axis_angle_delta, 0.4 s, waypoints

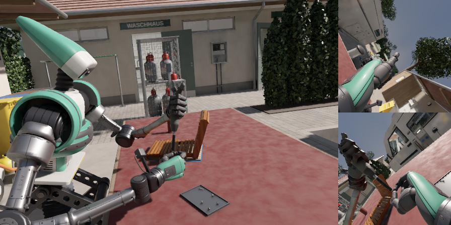R 458 -130 134, 15 99 -3, 98 -15 11, 0, tips 18 41 106, 19 53 107, 7 45 63, -10 43 56, -22 42 51. L 448 -130 346, -67 -64 38, -73 67 -14, 0, tips 67 -95 79, 21 -45 79, 5 -43 78, -11 -36 74, -29 -43 75. Base. Camera 361 -936 481, 11 97 -22, 99 -14 -9

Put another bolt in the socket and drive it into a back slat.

right position: -0.4 0.1 0.1; rotation: 0.17 0.95 -0.26 14.2; thumb: 0.2 1.7 -1.3; index: 0.4 -1.6 -1.1; ring: 0.0 0.0 0.0; little: 0.0 0.0 0.0
left position: -0.1 0.0 0.1; rotation: -0.33 0.92 -0.20 0.3; gripper: 0.0; thumb: -0.2 -0.1 0.0; index: 0.0 0.1 -0.4; middle: 0.0 0.0 -0.4; ring: 0.0 -0.1 -0.4; little: 0.0 0.0 -0.1
base: 0.0 0.0 0.0
